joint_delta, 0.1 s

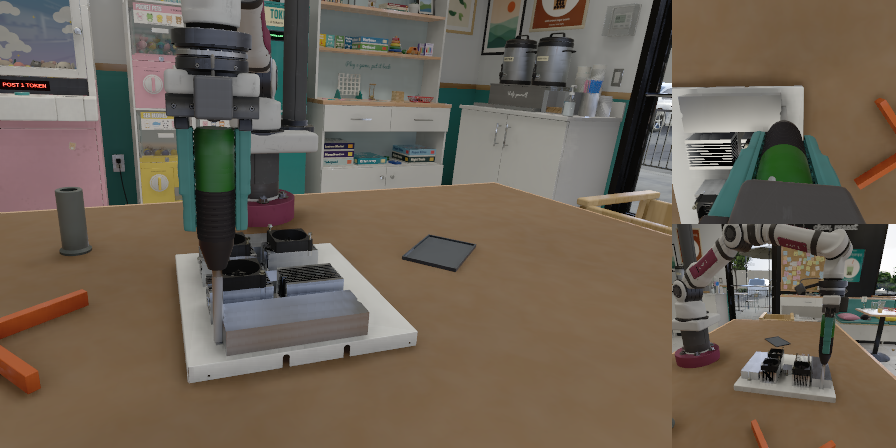R joints 20 53 53 -26 88 -35, 503 -187 159, 1 -1 -100, -20 -98 0, 37. Camera 949 -277 298, -85 43 -30, 43 90 5

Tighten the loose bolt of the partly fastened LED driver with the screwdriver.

R500505499500501500490
